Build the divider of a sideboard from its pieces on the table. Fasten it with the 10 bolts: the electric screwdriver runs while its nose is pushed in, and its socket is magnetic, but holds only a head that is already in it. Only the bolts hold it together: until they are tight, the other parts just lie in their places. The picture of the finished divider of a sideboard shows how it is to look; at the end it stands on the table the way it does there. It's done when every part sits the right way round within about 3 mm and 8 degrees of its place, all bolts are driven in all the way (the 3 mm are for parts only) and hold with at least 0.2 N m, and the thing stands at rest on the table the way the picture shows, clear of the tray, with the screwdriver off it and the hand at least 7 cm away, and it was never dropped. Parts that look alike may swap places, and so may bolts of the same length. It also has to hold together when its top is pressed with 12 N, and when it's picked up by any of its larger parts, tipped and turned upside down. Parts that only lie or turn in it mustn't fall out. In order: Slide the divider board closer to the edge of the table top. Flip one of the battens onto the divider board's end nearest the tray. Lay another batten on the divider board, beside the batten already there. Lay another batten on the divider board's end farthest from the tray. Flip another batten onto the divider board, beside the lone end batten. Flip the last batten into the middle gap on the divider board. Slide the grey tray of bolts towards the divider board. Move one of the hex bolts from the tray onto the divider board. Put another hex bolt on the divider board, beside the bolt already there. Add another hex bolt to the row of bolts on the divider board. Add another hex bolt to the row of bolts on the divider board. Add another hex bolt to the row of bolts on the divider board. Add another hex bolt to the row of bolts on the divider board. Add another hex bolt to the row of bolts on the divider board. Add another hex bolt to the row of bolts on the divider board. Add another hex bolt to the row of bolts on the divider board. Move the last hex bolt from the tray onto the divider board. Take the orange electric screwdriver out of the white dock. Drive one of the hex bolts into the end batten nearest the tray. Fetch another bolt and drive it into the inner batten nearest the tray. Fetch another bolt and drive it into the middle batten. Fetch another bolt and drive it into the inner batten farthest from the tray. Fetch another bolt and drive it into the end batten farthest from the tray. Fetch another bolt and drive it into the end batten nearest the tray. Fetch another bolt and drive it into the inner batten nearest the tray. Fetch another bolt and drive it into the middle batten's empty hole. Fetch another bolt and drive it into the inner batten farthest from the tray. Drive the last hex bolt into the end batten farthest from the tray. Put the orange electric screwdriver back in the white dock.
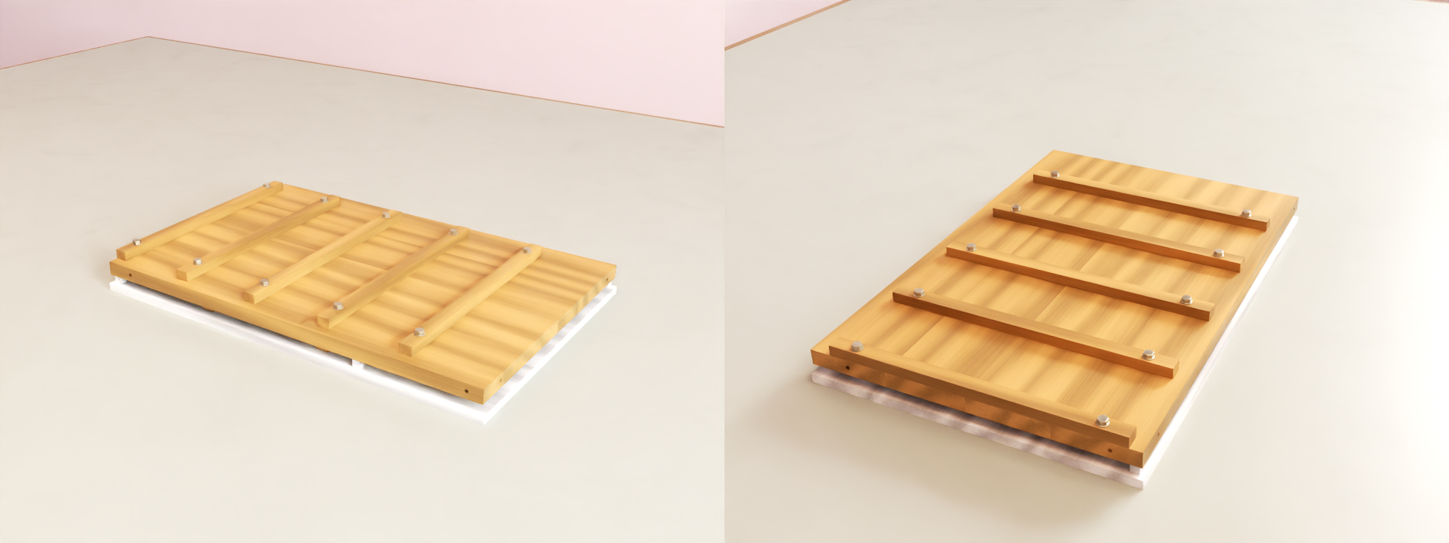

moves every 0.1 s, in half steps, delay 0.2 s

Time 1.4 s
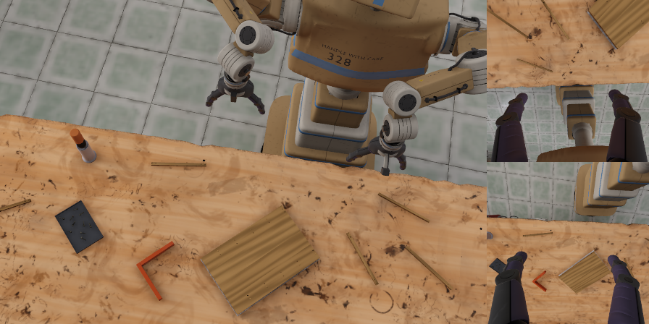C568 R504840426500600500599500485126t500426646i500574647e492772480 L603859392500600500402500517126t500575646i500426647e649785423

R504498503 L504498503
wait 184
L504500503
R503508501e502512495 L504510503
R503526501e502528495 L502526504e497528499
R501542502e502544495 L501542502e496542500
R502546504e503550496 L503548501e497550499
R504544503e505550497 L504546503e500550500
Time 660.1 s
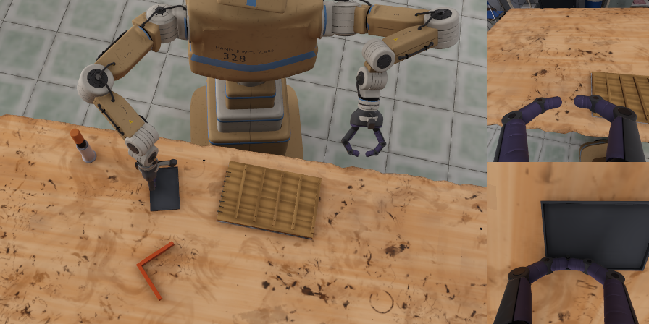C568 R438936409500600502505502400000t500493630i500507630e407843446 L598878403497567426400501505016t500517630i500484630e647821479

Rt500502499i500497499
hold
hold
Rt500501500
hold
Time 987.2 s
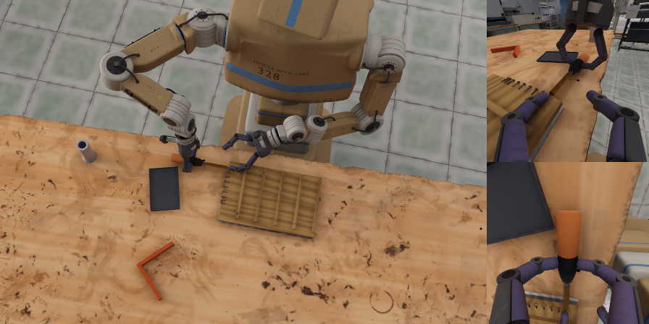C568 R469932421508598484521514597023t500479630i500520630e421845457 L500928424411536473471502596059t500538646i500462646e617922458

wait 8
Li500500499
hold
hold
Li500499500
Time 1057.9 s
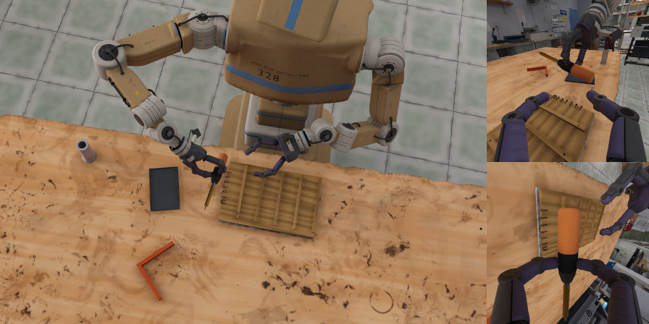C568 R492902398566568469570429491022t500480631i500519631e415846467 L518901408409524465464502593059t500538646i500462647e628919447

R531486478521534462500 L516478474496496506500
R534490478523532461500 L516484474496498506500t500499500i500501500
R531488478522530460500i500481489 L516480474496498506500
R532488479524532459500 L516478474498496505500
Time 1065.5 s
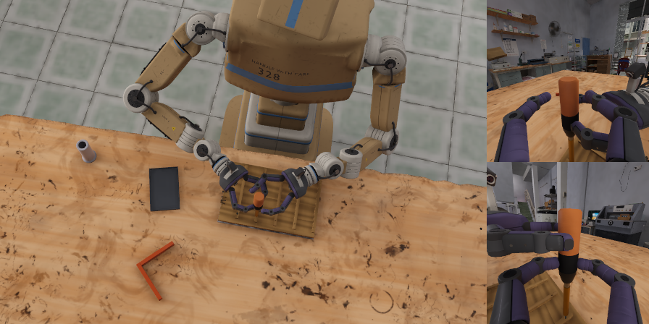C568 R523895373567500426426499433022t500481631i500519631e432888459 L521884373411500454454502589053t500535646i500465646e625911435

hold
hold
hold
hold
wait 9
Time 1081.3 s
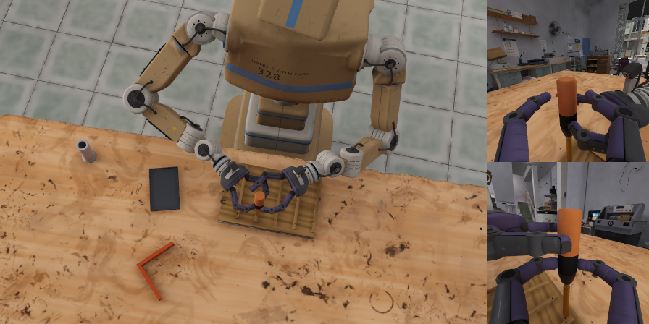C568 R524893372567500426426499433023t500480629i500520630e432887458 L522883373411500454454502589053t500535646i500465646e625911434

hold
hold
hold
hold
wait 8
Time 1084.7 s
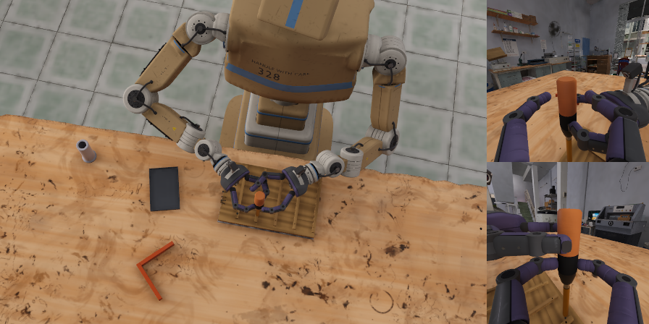C568 R524893372567500426426499433023t500480629i500520630e432887458 L522883373411500454454502589053t500535646i500465646e625911434

hold
hold
hold
hold
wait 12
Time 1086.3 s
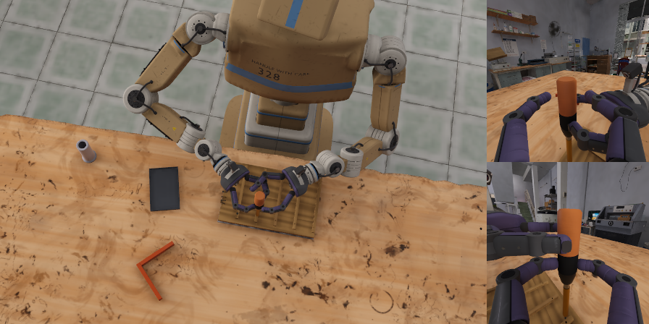C568 R524893372567500426426499433023t500480629i500520630e432887458 L522883373411500454454502589053t500535646i500465646e625911434

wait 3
R501498502
R499500503
R497504504
R496504502
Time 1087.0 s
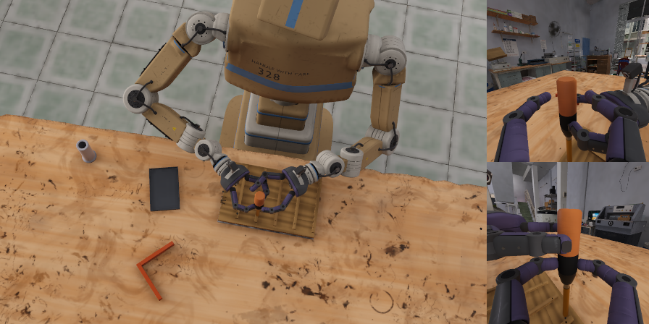C568 R524893372567500426426499433023t500480629i500520630e432887458 L522883373411500454454502589053t500535646i500465646e625911434

R498502501
hold
hold
hold
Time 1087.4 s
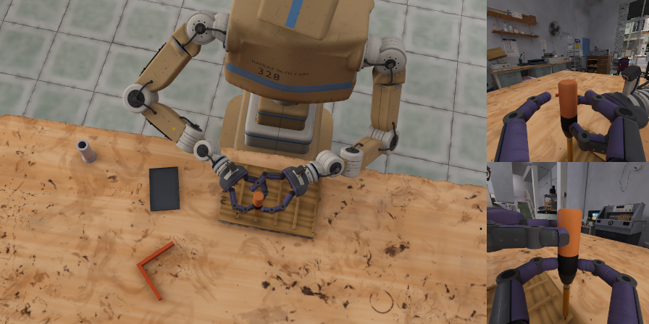C568 R523895372567500426426499433023t500480629i500520630e432887459 L522883373411500454454502589053t500535646i500465646e625911434

hold
hold
hold
hold
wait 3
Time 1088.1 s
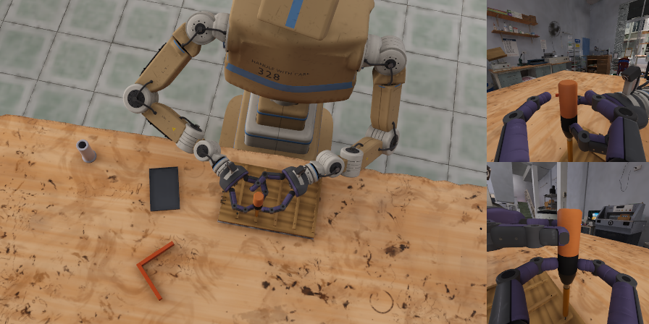C568 R523895372567500426426499433023t500480629i500520630e432887459 L522883373411500454454502589053t500535646i500465646e625911434

hold
hold
hold
hold
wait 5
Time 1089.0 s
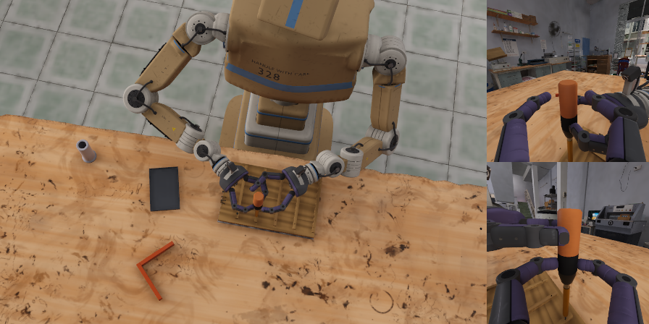C568 R523895372567500426426499433023t500480629i500520630e432887459 L522883373411500454454502589053t500535646i500465646e625911434

hold
hold
hold
hold
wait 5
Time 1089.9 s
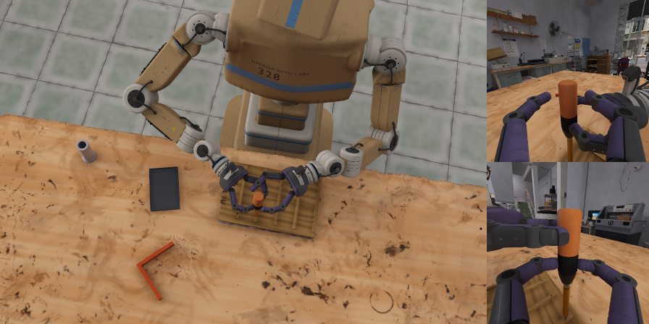C568 R523895372567500426426499433023t500480629i500520630e432887459 L522883373411500454454502589053t500535646i500465646e625911434

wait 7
R501498502
hold
hold
R504498503
R504500503
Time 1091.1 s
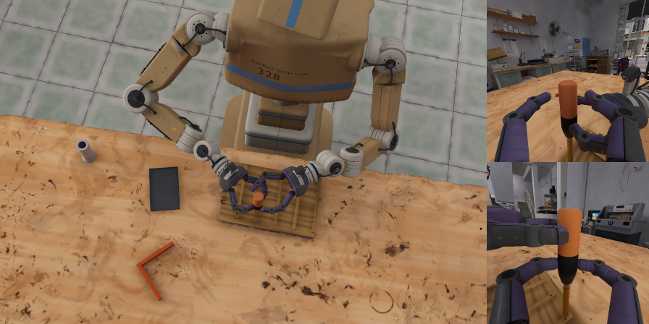C568 R523895372567500426426499433023t500480629i500520630e432887459 L522883373411500454454502589053t500535646i500465646e625911434

hold
hold
hold
hold
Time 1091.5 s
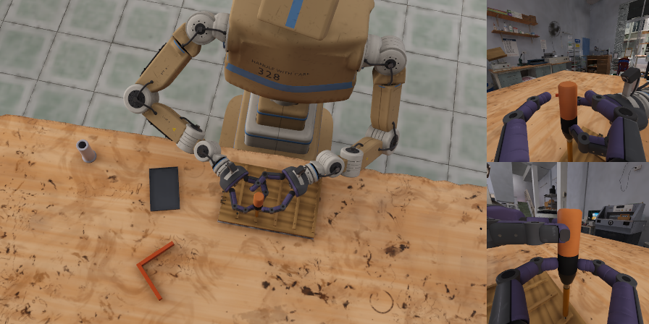C568 R523895372567500426426499433023t500480629i500520630e432887459 L522883373411500454454502589053t500535646i500465646e625911434

hold
R501498502
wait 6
R501498502
R501500502
hold
hold
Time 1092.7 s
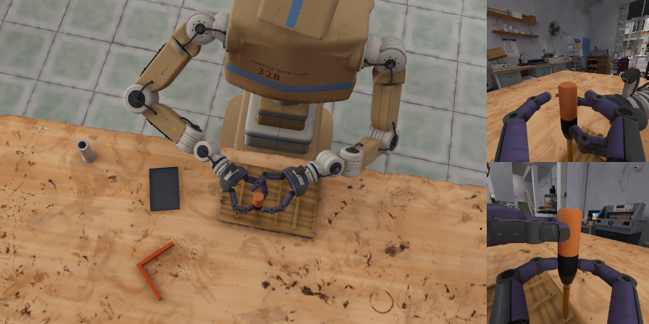C568 R523896372567500426426499433023t500480629i500520630e432888459 L522883373411500454454502589053t500535646i500465646e625911434

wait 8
L503500501t500498500i500503500
R501498502 L503504501t500493499i500510498
R501500502 L501508502t500487498i500519496
R501502502 L502514504t500479495i500529491
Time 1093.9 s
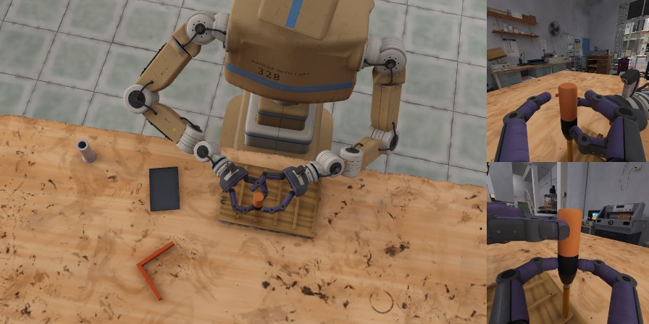C568 R523896372567500426426499433023t500480629i500520630e432888459 L522883373411500454454502589053t500535646i500465646e625911434

L502516504t500503501i500495502
R501500502 L501512502t500509502i500487503
L499508503t500511502i500485503
Lt500504501i500493501
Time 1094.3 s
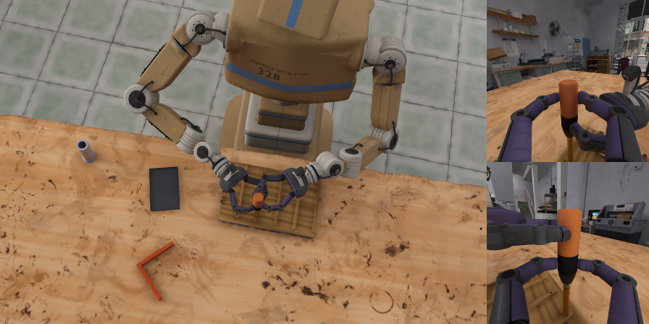C568 R523897372567500426426499433023t500479629i500519630e432888459 L522886373411500454454502589026t500523644i500480644e625912436

Li500499500
Lt500499500
hold
hold
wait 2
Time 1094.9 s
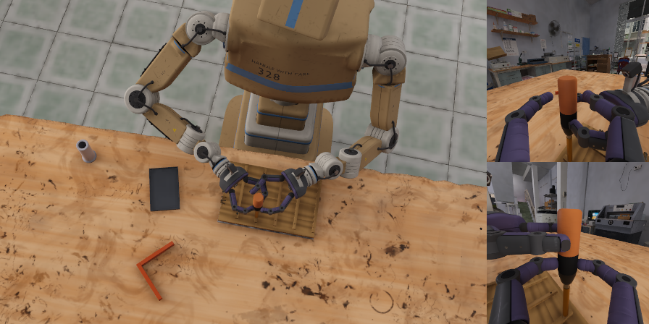C568 R523897372567500426426499433023t500480629i500519630e432888459 L521887374411500454454502589047t500532646i500469646e625913437

hold
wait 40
Lt500499500i500501500
L500498500t500492498i500511498
Lt500485496i500521494
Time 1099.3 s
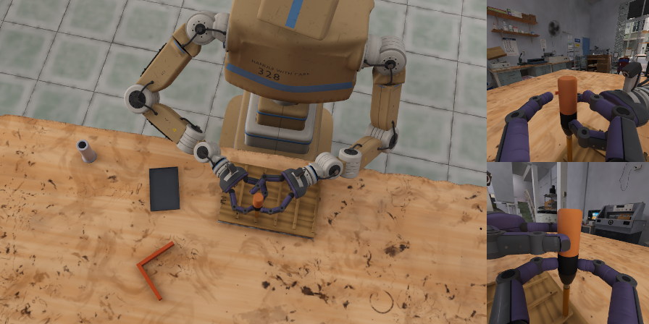C568 R523897372567500426426499433023t500480629i500519630e432888459 L521887374411500454454502589047t500532646i500469646e625913437

Lt500478493i500531489
Lt500478492i500530487
Lt500479492i500528488
hold
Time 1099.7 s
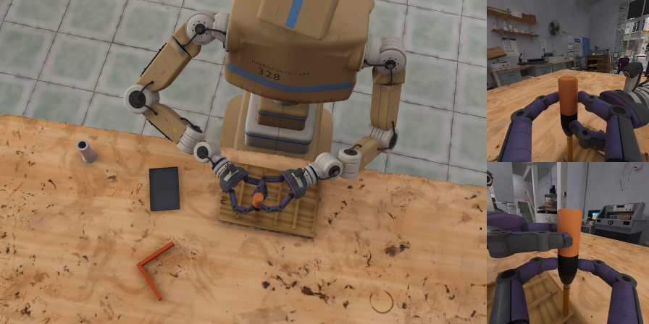C568 R523897372567500426426499433023t500479629i500519630e432888459 L521887373411500454454502589024t500522644i500481644e625912436

hold
hold
Li500529487
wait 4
Rt500516491i500477486 Lt500478491i500532485
R499498503t500517491i500476485 L501498502t500476490i500534483
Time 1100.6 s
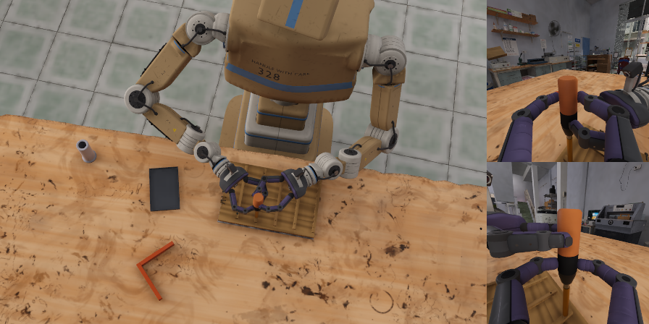C568 R523897372567500426426499433023t500479630i500519630e432888459 L521887373411500454454502589023t500521644i500481644e625912437

Ri500475485 L501500502t500475489i500535482
R501500502i500475484 L501502502
R501500502t500517490 L503502501i500535481
R501500502
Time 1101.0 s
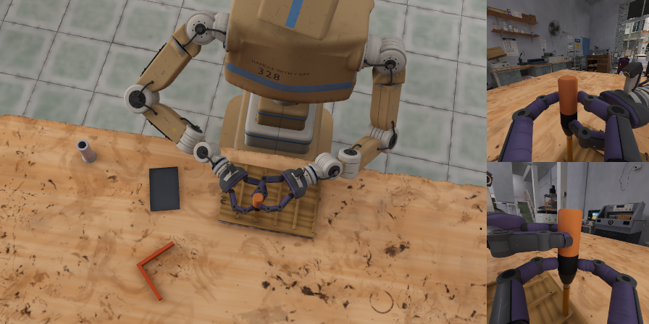C568 R523897372567500426426499433023t500480630i500520630e432888459 L521887373411500454454502589023t500521644i500481644e625913437

R503502501
hold
Lt500475489
R501500502
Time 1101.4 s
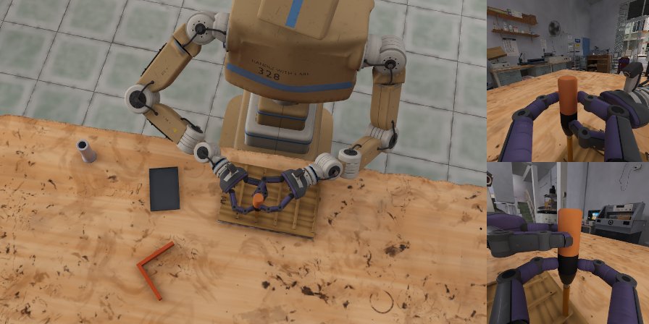C568 R523898372567500426426499433023t500480630i500520630e433889459 L521888373411500454454502589023t500521644i500481644e625913437

L501500502
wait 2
L502500504
hold
R501500502 L501502502i500536481
hold
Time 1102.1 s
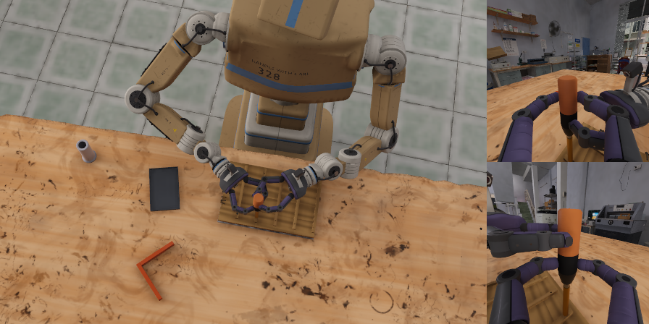C568 R523898372567500426426499433023t500480630i500520630e433889459 L521888373411500454454502589023t500520644i500481645e625913437

R501500502
hold
R502500504
hold
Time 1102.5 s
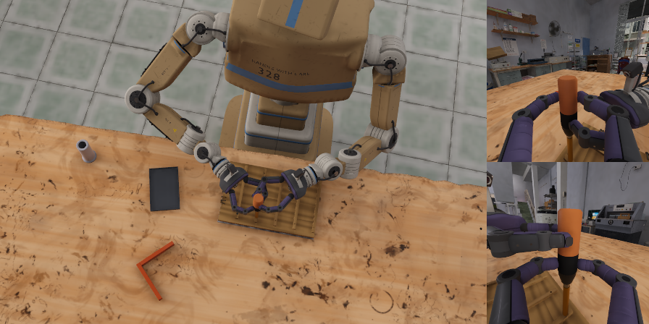C568 R523898372567500426426500433023t500480630i500520630e433889459 L521888373411500454454502589023t500521644i500481645e625913437

hold
hold
R501500502 L501502502
hold
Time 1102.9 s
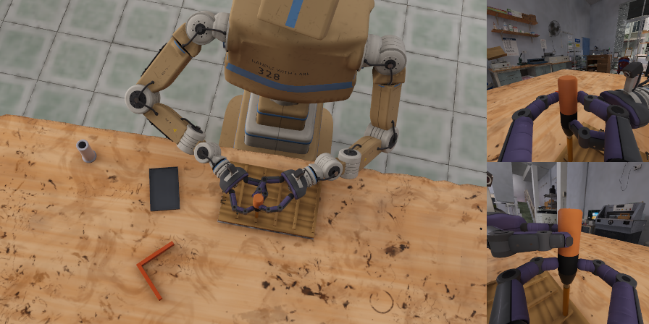C568 R523898372567500426426499433023t500480630i500520630e433889459 L521888373411500454454502589023t500521644i500481645e625913437

R503500501 L501500502
R503500501
L499500503
R501500502
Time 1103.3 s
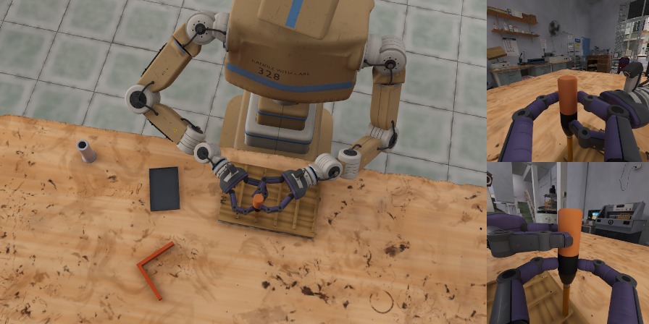C568 R523898372567500426426499433023t500480630i500520630e433889459 L521888373411500454454502589023t500520644i500481645e625913437

L499502503
hold
hold
L502500504
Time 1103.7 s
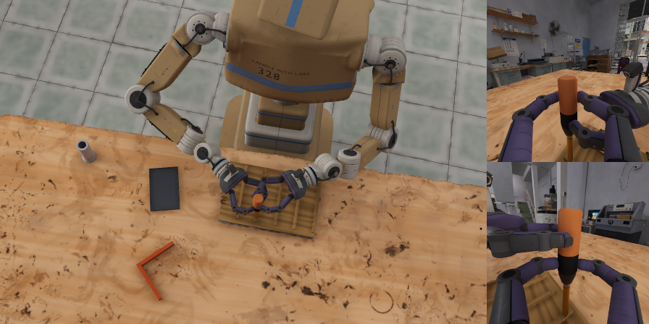C568 R523899372567500426426500433023t500480630i500520630e433889459 L521889373411500454454502589023t500520644i500481645e625913437

hold
L501502502
R501500502
hold
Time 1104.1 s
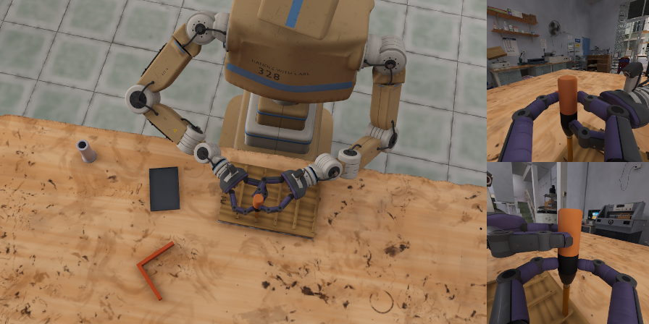C568 R523899372567500426426500433023t500480630i500520630e433889459 L521889373411500454454502589023t500520644i500481645e625913437

hold
R504500503 L501502502
hold
R502500504
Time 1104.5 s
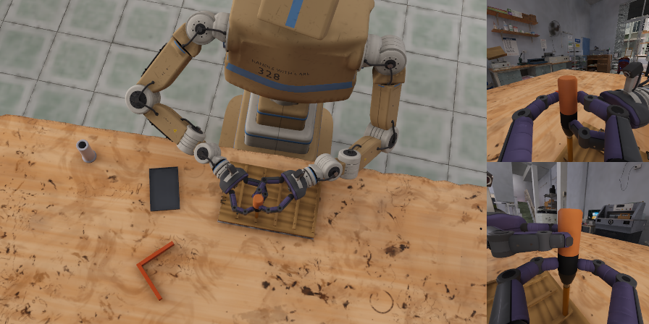C568 R523899372567500426426500433023t500480630i500520630e433889459 L521889373411500454454502589023t500520644i500481645e625913437

R502500504 L501500502
hold
hold
R502502504
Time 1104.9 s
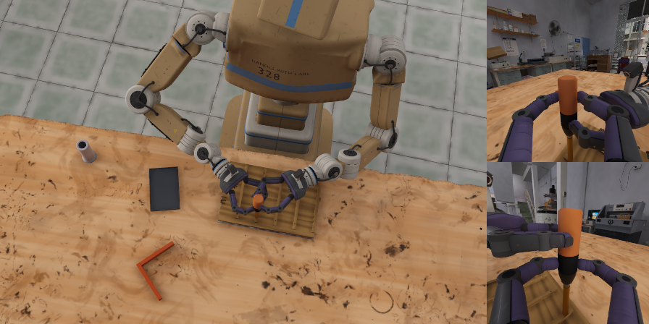C568 R523899372567500426426499433023t500480630i500520630e433889459 L521889373411500454454502589023t500521644i500481645e625913437

L503500501
hold
L501500502
Ri500475484
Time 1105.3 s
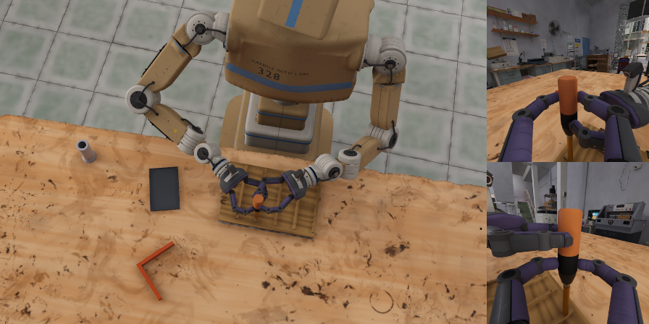C568 R523899372567500426426499433023t500480630i500520630e433890459 L522889373411500454454502589023t500521644i500481645e625913437

hold
hold
hold
hold
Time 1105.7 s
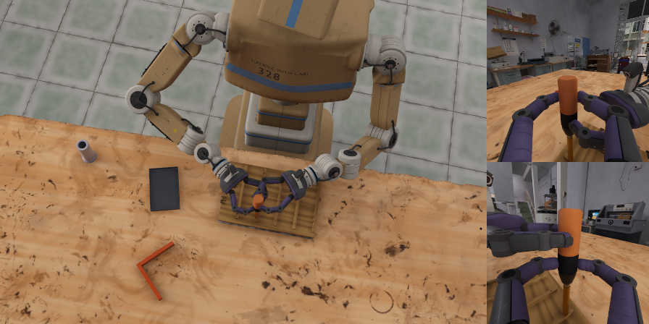C568 R523899372567500426426499433023t500480630i500520630e433890459 L521889373411500454454502589023t500521644i500481645e625913437

hold
Ri500474483 L501500502t500474488
Li500534483
L499500503i500534482
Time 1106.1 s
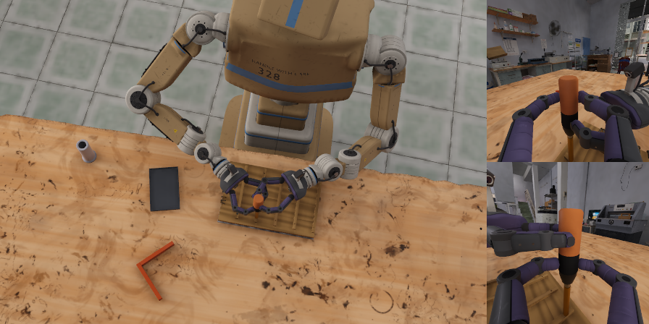C568 R523899372567500426426499433023t500480629i500520630e433890459 L522889373411500454454502589023t500522645i500482644e625913437

hold
R502502504
L500502504
hold
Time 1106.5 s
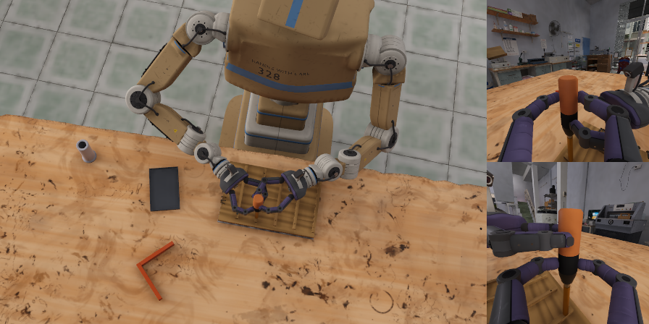C568 R523899372567500426426499433023t500480630i500520630e433890459 L521889373411500454454502589023t500521645i500482644e625913437

R501502502 L499502503
L499502503
R501502502
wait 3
R503498501 L499498503
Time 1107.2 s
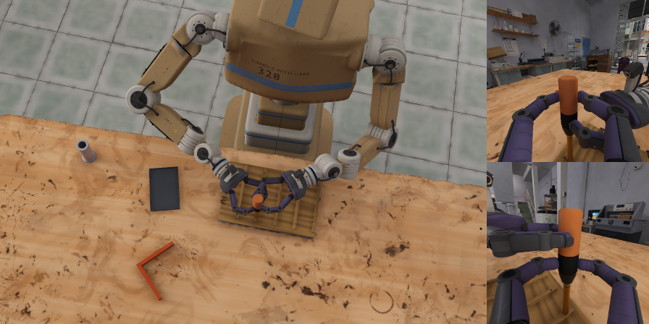C568 R523900372567500426426499433023t500480630i500520630e433890460 L521890373411500454454502589023t500521645i500481644e625913438

R503496501 L499496503
R501496502 L499494503
R502494504
L501494502
hold
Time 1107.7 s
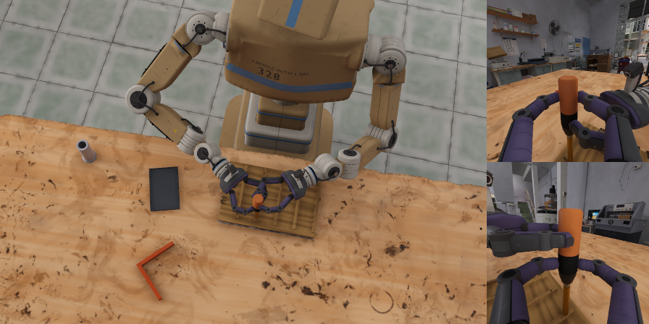C568 R523899372567500426426499433023t500480630i500520630e433890460 L521889373411500454454502589023t500521645i500481644e625913437

hold
hold
hold
hold
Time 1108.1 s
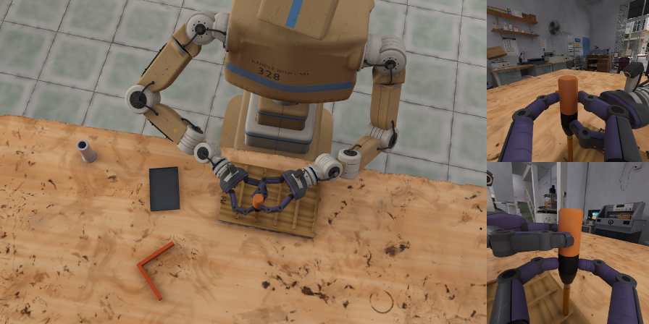C568 R523899372567500426426499433023t500480630i500520630e433889460 L521889373411500454454502589023t500521645i500481644e625913437

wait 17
Lt500473487
Rt500516491
hold
hold
Li500534483
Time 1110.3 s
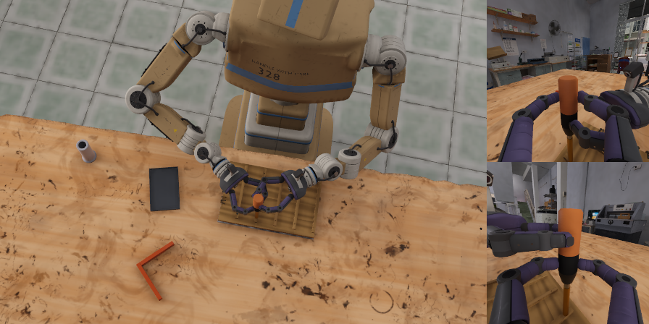C568 R523899372567500426426499433023t500480630i500520630e433889460 L521889373411500454454502589023t500521645i500481644e625913437

hold
hold
hold
hold
Li500535482
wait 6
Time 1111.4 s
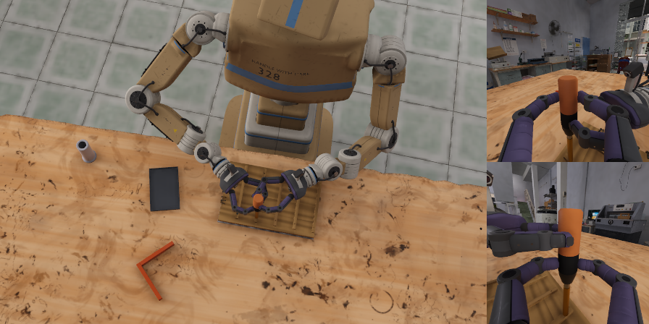C568 R523899372567500425425499433023t500480630i500520630e433889460 L521889373411500454454502589023t500521645i500481644e625913437

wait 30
Lt500483493i500522491
Lt500497499i500504499
Lt500502500i500499500
Lt500504500i500497500
Lt500504500i500496500
hold
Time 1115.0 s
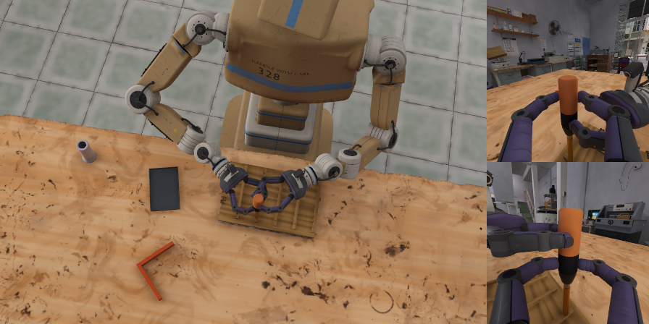C568 R523899372567500426426499433023t500480630i500520630e433889460 L521889373411500454454502589027t500523645i500480645e625913437

R501498502 Li500496500
Lt500502501i500496501
Lt500509501i500489502
Lt500509501
Lt500508500i500492501
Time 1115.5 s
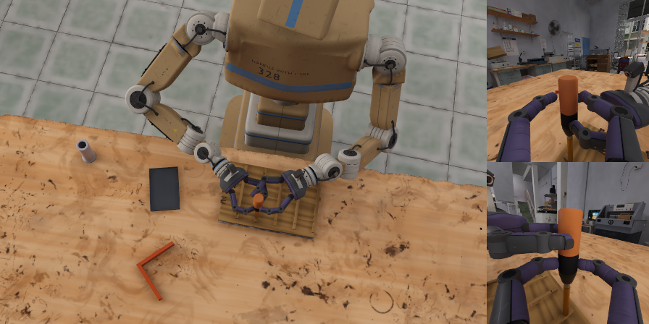C568 R523899372567500426426499433023t500480630i500520630e433889460 L521889373411500454454502589036t500527645i500474645e625913437

Li500496500
hold
hold
hold
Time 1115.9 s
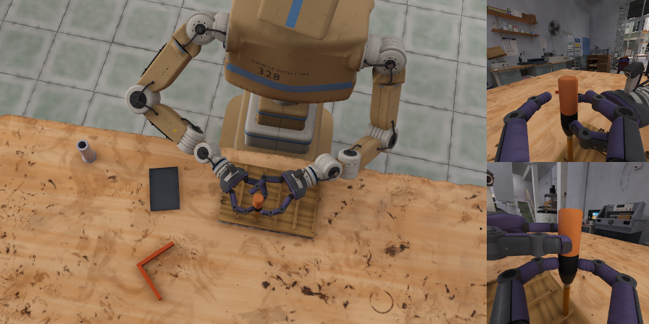C568 R523899372567500426426499433023t500480630i500520630e433889460 L521889373411500454454502589055t500537646i500465647e625913437

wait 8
R500498500501500497500t500515491i500476484 L507496505
R498498496504500496500i500476485 L515496508
R495498494507500492500t500514492i500477486 L530498514
R489498492510500488500 L546496524
R488498490513500487500 L549496527e551500517
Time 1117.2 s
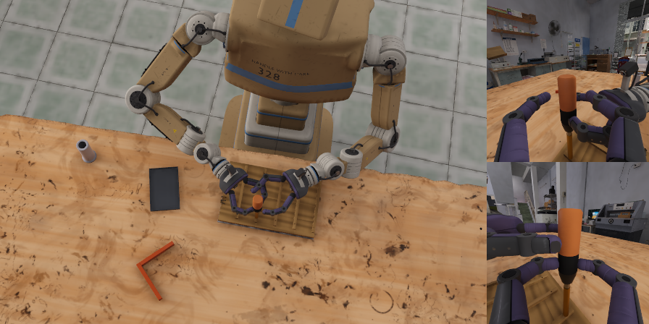C568 R522899371567500426426503433023t500480630i500520630e433889460 L523889374411500454454502589055t500537646i500464647e626913438

R487498488512500485500 L544498525
R486500489512500485500i500478486 L530498516
R484500490512500485500t500513492 L513496509
R483500488512502485500
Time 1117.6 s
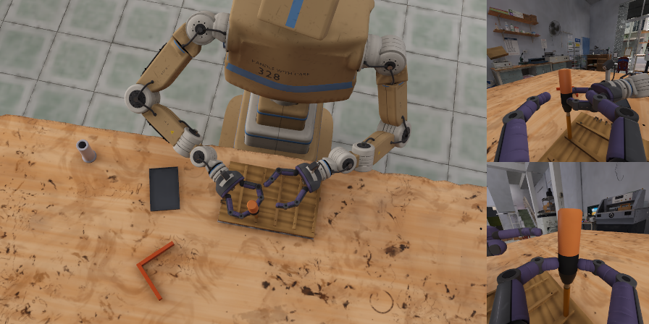C568 R520899369567499426427516434023t500480630i500520630e432889460 L533889379411500454454502589056t500537646i500464647e636913442

R485502488514502484500t500513493
R486500489513500487500i500478487
R487500491512500487500
R489498492510500488500 L501498502
